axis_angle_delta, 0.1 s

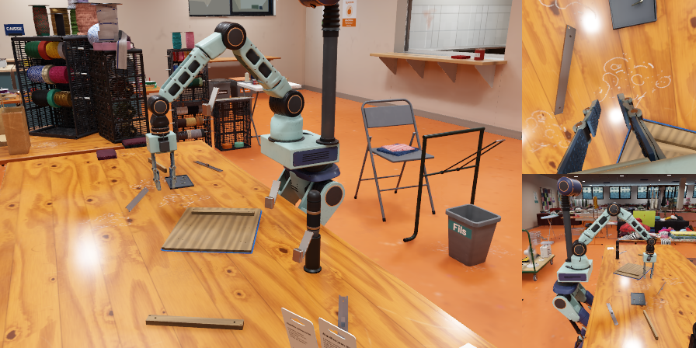R 548 51 80, -1 0 -100, -100 -1 1, 38. Base. Camera 873 1614 620, -39 -87 -31, -91 42 -2

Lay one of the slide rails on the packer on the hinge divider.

position: 2.2 -3.0 0.0; rotation: -0.06 -0.04 -1.00 9.0
base: 0.0 0.0 0.0
